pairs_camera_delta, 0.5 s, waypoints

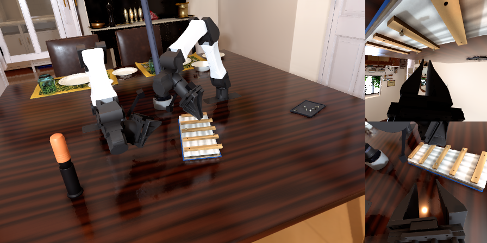R -102 -3 984, 67 13 73, 66 32 -68, 45. L 66 -19 1039, 68 73 -10, 63 -51 59, 12. Camera 542, -7 -88 -46

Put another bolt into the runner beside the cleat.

R: position x=+0 y=+0 z=+0 | L: position x=+102 y=-21 z=+18 rotation rx=+26.7 ry=-3.7 rz=+13.4 grip=-3
